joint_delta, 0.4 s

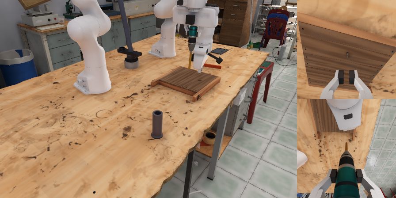R joints 11 -9 14 130 2 60 -67, 506 -155 328, 0 -1 -100, 100 0 0, 35. L joints 11 27 27 123 -22 34 -114, 498 1 100, 0 0 -100, 20 -98 0, 10. Camera 935 -1072 560, -51 70 -50, 80 59 0

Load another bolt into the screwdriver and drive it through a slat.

R500499500499501501499465 L517527477499484473503500
